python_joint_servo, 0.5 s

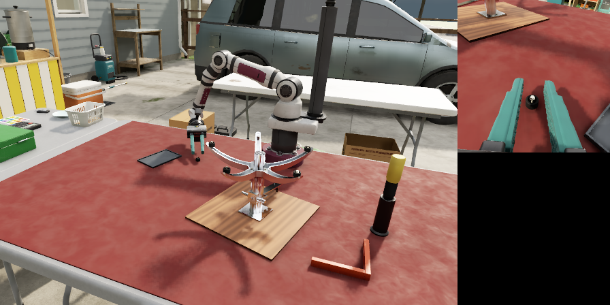R joints 97 69 89 19 101 -12, 147 -310 40, 83 45 -33, 47 -88 -2, 26. Camera 1217 218 557, -86 -32 -40, -36 93 3
arm.servo_j([1.701, 1.202, 1.561, 0.333, 1.759, -0.217])
arm.gripper.move(0.026)

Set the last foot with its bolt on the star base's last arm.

arm.servo_j([1.593, 1.069, 1.550, 0.208, 1.663, -0.212])
arm.gripper.move(0.029)
